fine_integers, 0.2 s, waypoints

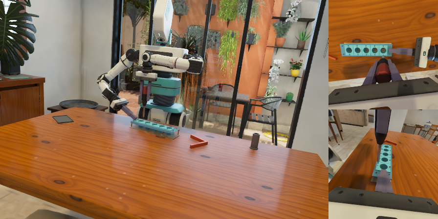R 356 -40 61, 8 87 -48, 100 -9 1, 0. L 335 11 193, -1 0 -100, 3 -100 0, 34. Base. Camera 1725 634 500, -92 -32 -23, -35 93 10
35562,-4020,6120,-16478,-15170,-9773,0,33476,1067,19348,31409,468,-170,3418,0,0,0

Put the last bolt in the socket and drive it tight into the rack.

35498,-4119,5732,-16555,-15233,-9675,272,33484,969,18948,31393,465,-165,0,-4,1,1
